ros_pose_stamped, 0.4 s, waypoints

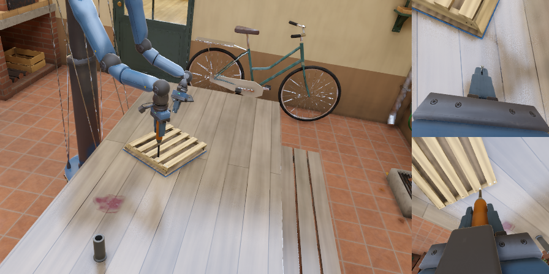R 609 -319 224, 0 0 -100, 88 -48 0, 30. L 436 157 68, 0 -56 -83, -100 0 0, 2. Base. Camera 1273 -1474 1065, -30 79 -54, 90 42 12
right_pose: {position: {x: 0.6088, y: -0.3190, z: 0.2241}, orientation: {x: -0.859, y: -0.512, z: -0.002, w: 0.001}}
right_gripper: {position: 0.0300}
left_pose: {position: {x: 0.4359, y: 0.1575, z: 0.0676}, orientation: {x: 0.675, y: -0.677, z: 0.208, w: 0.207}}
left_gripper: {position: 0.0017}
base: {forward: 0.0000, left: 0.0000, turn_left: 0.000}

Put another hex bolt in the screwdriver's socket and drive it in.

right_pose: {position: {x: 0.6084, y: -0.3185, z: 0.2371}, orientation: {x: -0.859, y: -0.512, z: -0.001, w: 0.001}}
right_gripper: {position: 0.0008}
left_pose: {position: {x: 0.4359, y: 0.1576, z: 0.0675}, orientation: {x: 0.675, y: -0.677, z: 0.209, w: 0.207}}
left_gripper: {position: 0.0003}
base: {forward: -0.0001, left: 0.0001, turn_left: 0.000}
